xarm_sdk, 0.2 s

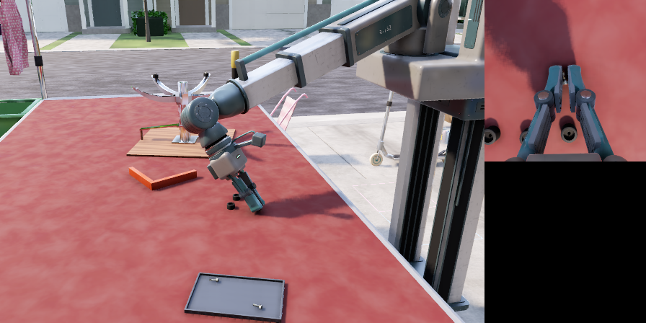R 582 329 21, -49 29 -82, 52 86 0, 6. Base. Camera 783 1169 456, -19 -91 -36, -98 20 0
arm.set_servo_cartesian([581.9, 328.7, 21.4, -180.0, -34.8, 149.0])
arm.set_gripper_position(53)
base.move(0.0, 0.0, 0.0)

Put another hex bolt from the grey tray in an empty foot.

arm.set_servo_cartesian([581.9, 328.7, 18.4, -180.0, -34.8, 149.0])
arm.set_gripper_position(0)
